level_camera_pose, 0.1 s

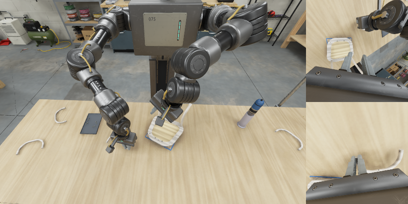R -144 680 311, 2 100 -3, -97 3 26, 7. L 6 459 346, -35 90 26, -69 -44 58, 30. Base. Camera 713, -1 74 67, 100 2 0
R464670328502600497403503526007 L502615337465590526431456558030 B500500500

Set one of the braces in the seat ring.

R470662331513598488402514510000 L501615337465590526431457558030
